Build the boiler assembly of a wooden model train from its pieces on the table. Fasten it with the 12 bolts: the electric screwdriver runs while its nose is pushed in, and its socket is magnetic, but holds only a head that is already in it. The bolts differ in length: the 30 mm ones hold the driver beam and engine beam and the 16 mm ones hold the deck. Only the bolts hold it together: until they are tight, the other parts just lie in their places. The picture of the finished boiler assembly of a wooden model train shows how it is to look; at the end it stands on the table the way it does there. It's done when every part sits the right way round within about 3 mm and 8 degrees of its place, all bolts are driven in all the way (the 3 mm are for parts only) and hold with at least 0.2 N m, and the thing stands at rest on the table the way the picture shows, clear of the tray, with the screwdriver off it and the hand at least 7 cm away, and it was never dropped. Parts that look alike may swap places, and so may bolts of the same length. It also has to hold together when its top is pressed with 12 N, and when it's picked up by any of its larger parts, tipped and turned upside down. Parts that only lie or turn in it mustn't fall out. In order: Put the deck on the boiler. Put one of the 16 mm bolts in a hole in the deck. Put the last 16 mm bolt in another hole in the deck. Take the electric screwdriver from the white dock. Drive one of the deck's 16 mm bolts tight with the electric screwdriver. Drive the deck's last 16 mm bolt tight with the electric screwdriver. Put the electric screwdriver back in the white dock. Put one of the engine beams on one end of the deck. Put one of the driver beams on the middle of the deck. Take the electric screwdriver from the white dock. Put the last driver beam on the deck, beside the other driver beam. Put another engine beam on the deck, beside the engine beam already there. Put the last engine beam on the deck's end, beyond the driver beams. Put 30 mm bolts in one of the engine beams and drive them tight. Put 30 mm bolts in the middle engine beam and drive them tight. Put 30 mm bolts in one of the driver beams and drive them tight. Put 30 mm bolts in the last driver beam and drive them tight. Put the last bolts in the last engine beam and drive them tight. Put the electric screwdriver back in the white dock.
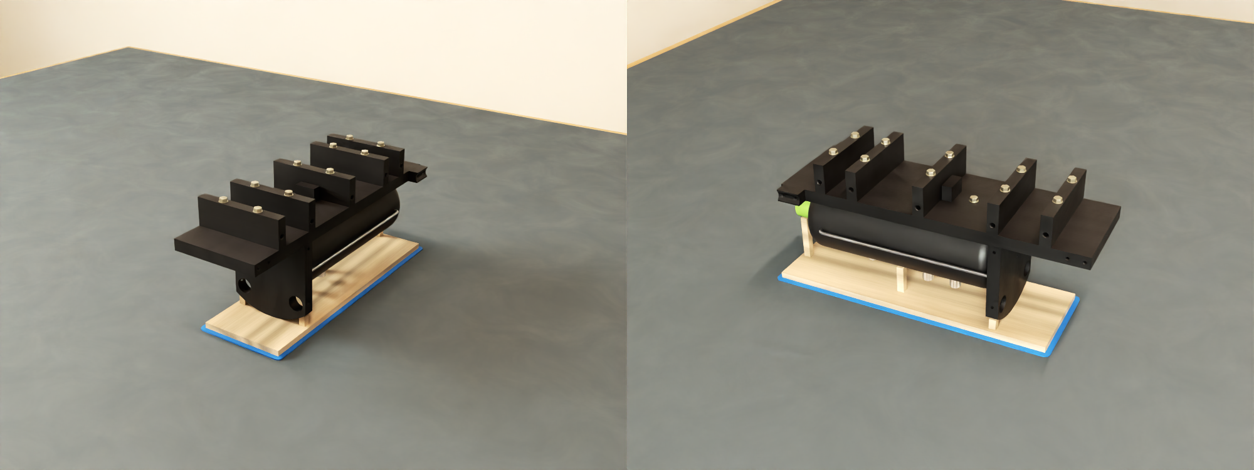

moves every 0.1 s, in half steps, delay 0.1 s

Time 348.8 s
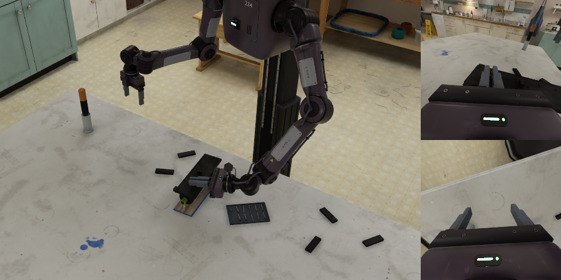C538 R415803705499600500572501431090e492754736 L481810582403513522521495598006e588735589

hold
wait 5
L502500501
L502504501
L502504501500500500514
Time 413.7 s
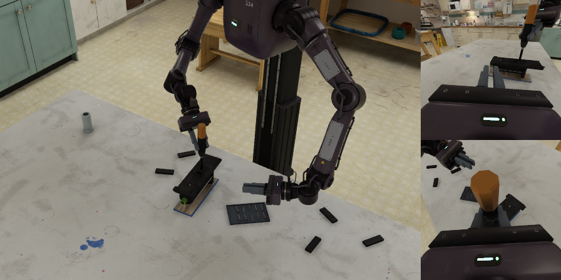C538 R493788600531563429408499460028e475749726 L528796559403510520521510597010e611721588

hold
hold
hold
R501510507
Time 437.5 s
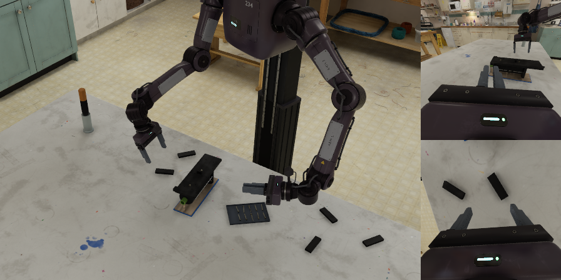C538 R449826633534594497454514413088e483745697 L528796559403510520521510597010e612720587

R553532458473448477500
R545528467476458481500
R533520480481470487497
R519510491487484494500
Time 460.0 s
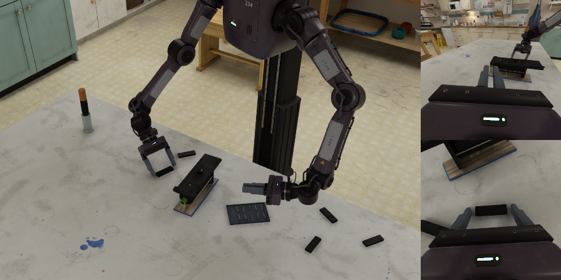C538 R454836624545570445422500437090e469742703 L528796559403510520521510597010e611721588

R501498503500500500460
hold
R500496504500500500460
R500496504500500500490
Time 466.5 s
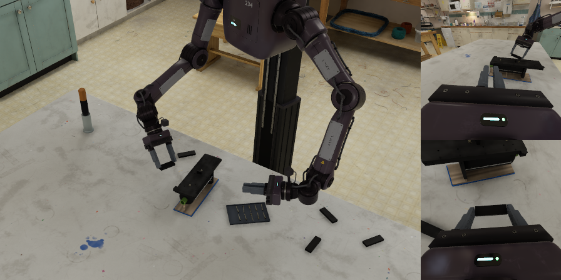C538 R458821616532574442442467426074e487752713 L528796559403510520521510597010e612721588

R527452453479462558500
R527460453481460564500
R528466451484460567500
R531468450490458568500
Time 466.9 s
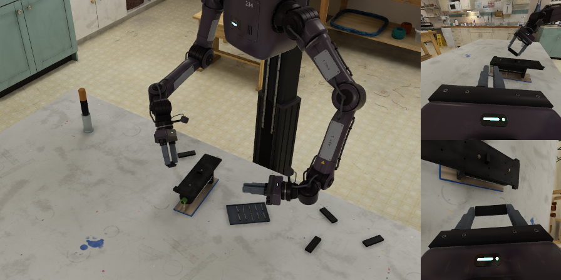C538 R464811605515577437488439422074e488753719 L528796559403510520521510597010e612721587

R531466450494458569500
R530468452496458568500
R529472454499458567500
R528480456502460564500
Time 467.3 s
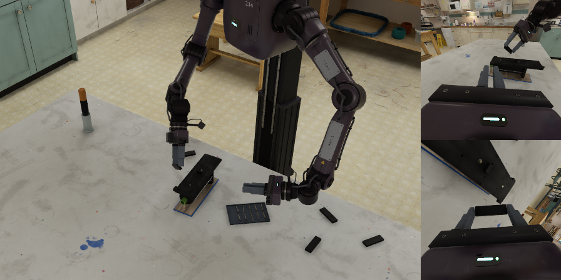C538 R471804594495577436545445430074e478750717 L528796559403510520521510597010e612721587

R529488458506464562500
R529496458509466559500
R528504462511468555500
R523518468512474547500
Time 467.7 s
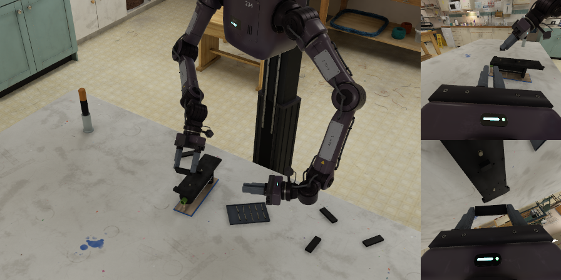C538 R477802584477574437581479446074e471743704 L528796559403510520521510597010e612720587

R519530478511480535500
R511534490505488519500e520492465
R502530501
R502518505
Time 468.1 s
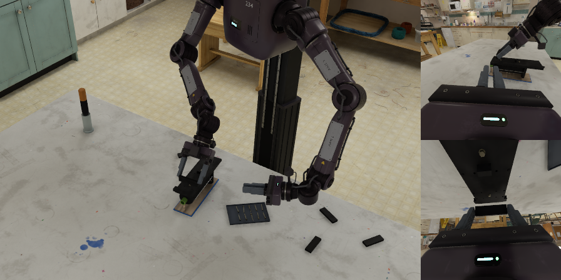C538 R480809579469572438590501456074e473741696 L528796559403510520521510597010e612720587

R500504504500500500500
R501498503
hold
hold
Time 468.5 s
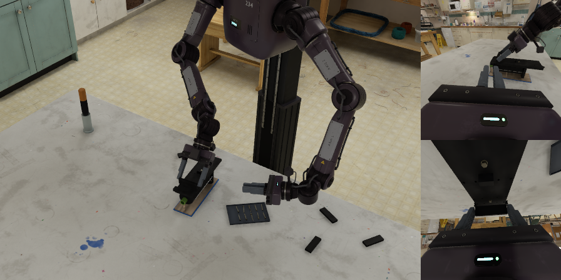C538 R480811579469572438590501456074e474741696 L528796559403510520521510597010e611720588

R501498503
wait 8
R499504502
R499508502499500502500
R501506503
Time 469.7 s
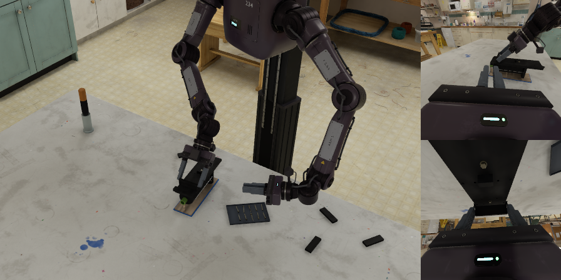C538 R480812579468571438590501456074e474741695 L528796559403510520521510597010e611720587

R501502503
hold
R499500506
R498500505
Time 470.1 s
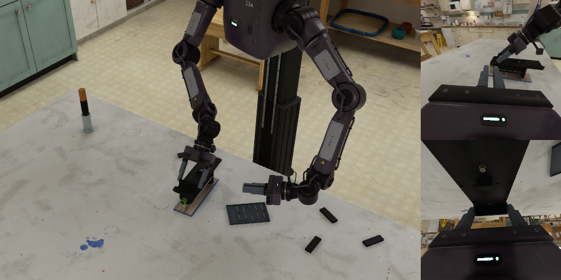C538 R480812579468571437590501456074e474741695 L528796559403510520521510597010e611720587

hold
R497502503
R497502501
hold
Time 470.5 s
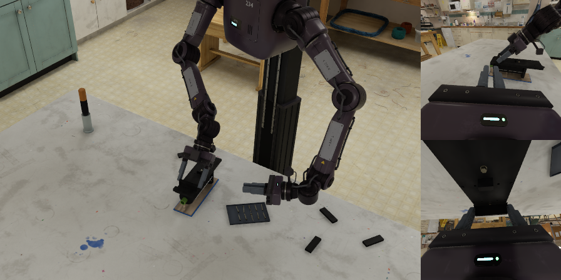C538 R480812579469571437590501456074e474741695 L528796559403510520521510597010e611720587

R500502500
hold
R501502503
hold
R498504504502498501500
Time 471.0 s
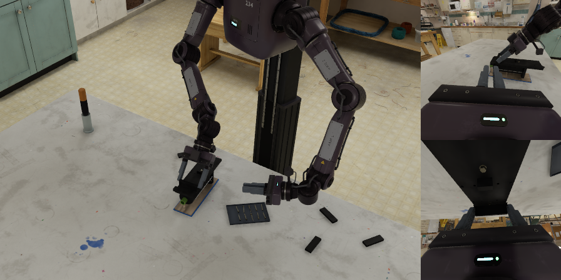C538 R480812579468571437590501456074e474741695 L528796559403510520521510597010e611721588

R498504504502500501500
R498504504502502501500
hold
hold
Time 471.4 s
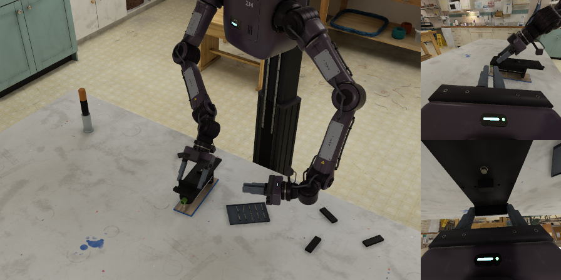C538 R480813579468571438590501456074e475741695 L528796559403510520521510597010e611720588

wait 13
R501500503500498500514
R501500503500498500511
R501500503500500500500
hold
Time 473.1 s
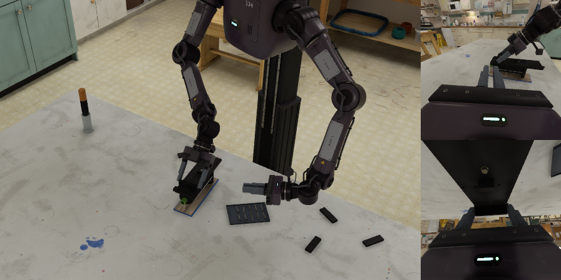C538 R480813579468571437590501456076e474741695 L528796559403510520521510597010e611720588

hold
hold
hold
hold
hold
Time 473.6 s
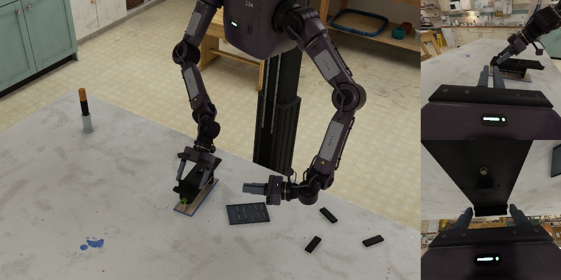C538 R480813579468571437590501456085e474741695 L528796559403510520521510597010e612720587

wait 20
R502490505
R503472508
R501456518504496506500
R498450534511486516500
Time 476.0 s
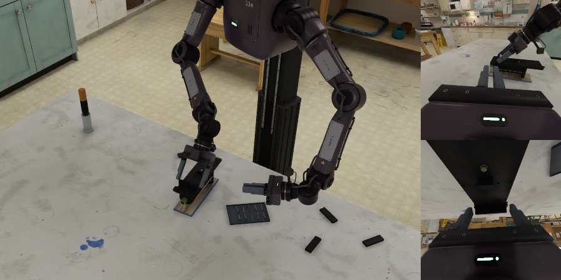C538 R481809580468571438590502456085e471741697 L528796559403510520521510597010e611720587

R495454550520474524500
R492462562529466533500
R488472571535458539500
R487478573537454540500e461482529
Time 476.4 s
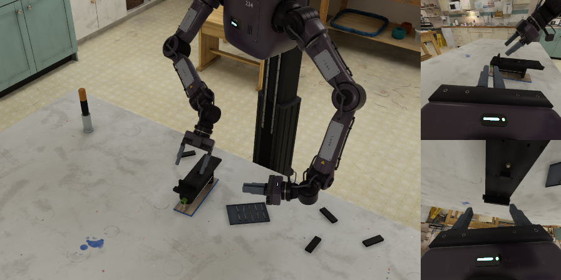C538 R479800591466575443594527478085e460736704 L528796559403510520521510597010e611720588

R487486573539452541504
R487494573541448540500
R487500573546446540500
R487504573547446538500
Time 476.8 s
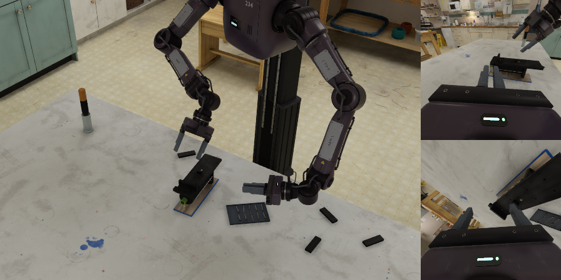C538 R477798607462579453580554525089e454732709 L528796559403510520521510597010e611720588

R487504575546444535500e489494510
R487504575546444534500e490490502
R487512575549444533500e493490495
R487524575551442529500e492484483
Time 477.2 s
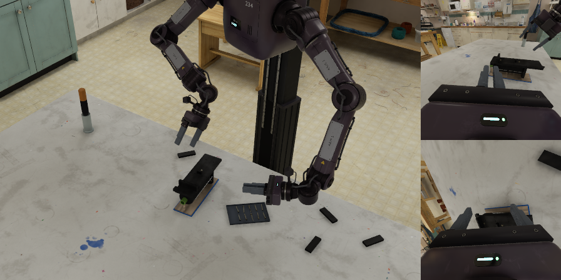C538 R474799623458583463544554572089e451730711 L528796559403510520521510597010e611720588

R487538575548444525500
R487554569545448522500e483466464
R489568565542452519504e485452441
R490578557537458514500e497452429
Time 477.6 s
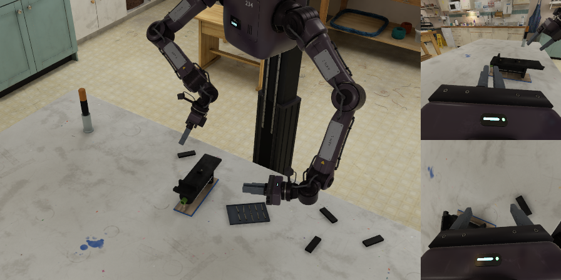C538 R472809638455585474500529596089e447722703 L528796559403510520521510597010e611721588

R491584551532466512500e510468437
R491580544526472509500
R496568538519478506500
R499550528514484502500
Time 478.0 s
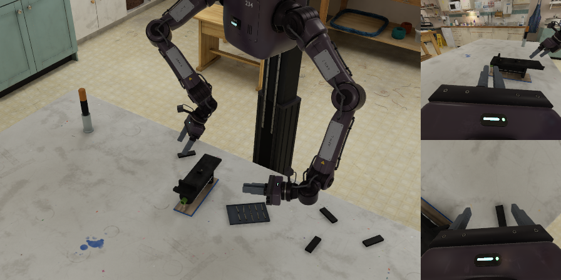C538 R470827648452586482473505596093e450719693 L528796559403510520521510597010e611720588

R499528517508490501500
R500510509
R501502503500500500503
hold
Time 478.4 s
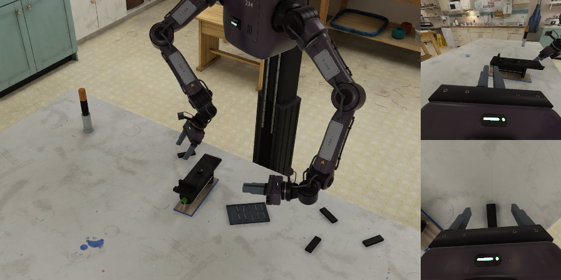C538 R469832651453586483467500595093e451719692 L528796559403510520521510597010e611720588

R501498503
R501498503500500500494
R499498502
hold
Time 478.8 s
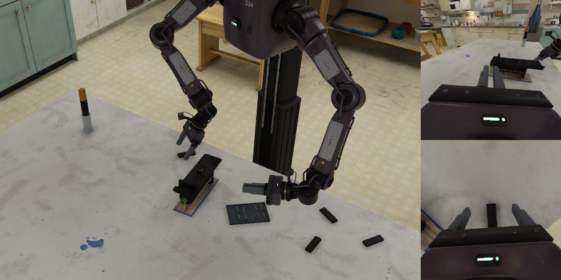C538 R469832651453587484467500595096e451719692 L528796559403510520521510597010e611720588

R499498502500500500504
hold
hold
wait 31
R505500504500500500470
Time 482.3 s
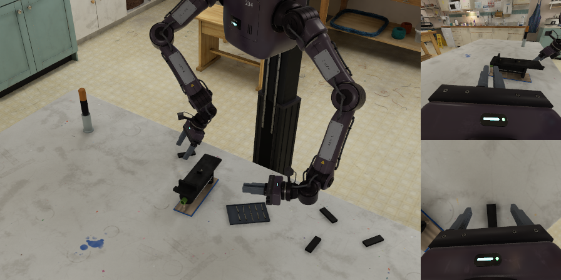C538 R469832651453587484467500595090e451719692 L528796559403510520521510597010e611720588

R512500507
R520500509498500499460
R522500510498500499460
R516500509500500500460
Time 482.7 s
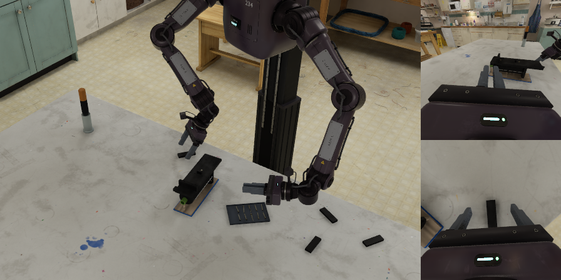C538 R473832652453587483467500595075e452721692 L528796559403510520521510597010e611720588

R508500506500500500469
hold
hold
hold
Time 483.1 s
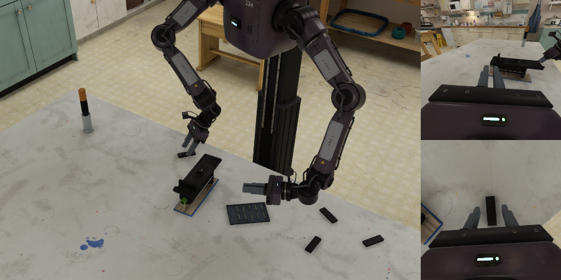C538 R474833653453587484467500595044e453721692 L528796559403510520521510597010e611720588

hold
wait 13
R499502502
R499510502
R502516501
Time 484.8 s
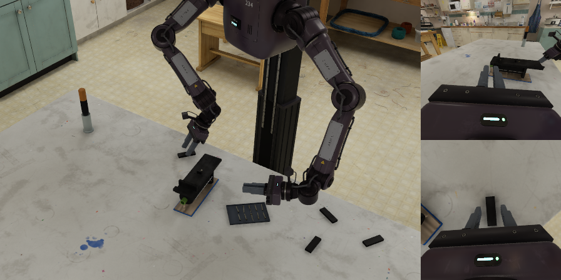C538 R474834653453587484467500595044e453722692 L528796559403510520521510597010e611720588

R501514503
R500510504
hold
hold
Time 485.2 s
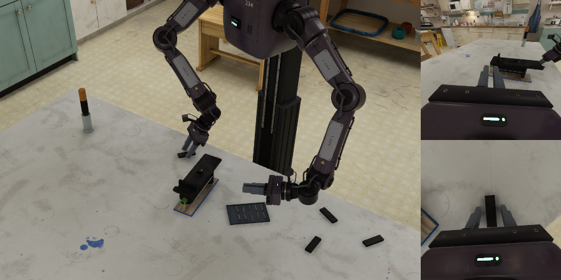C538 R474836653453587484467500595044e454722691 L528796559403510520521510597010e611720588

R499498502500500500460
R499498502500500500460
R501500503500500500460
R501500503
R501498503500500500460
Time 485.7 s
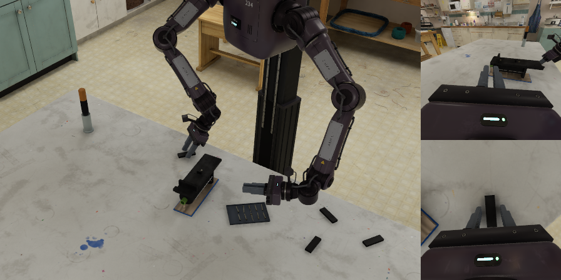C538 R474836653453587484468500595027e454723691 L528796559403510520521510597010e611720588

R499498502500500500473
hold
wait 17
R501494503500502500500
R501478503500510500500
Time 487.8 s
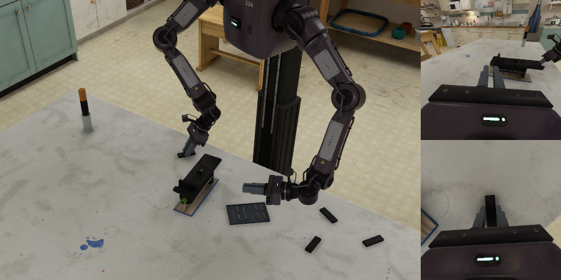C538 R474836653453587484468500595023e454722691 L528796559403510520521510597010e611720588

R498466504500522500500
R495466507500542500500
R496472509499554502500
R496480509499548502500
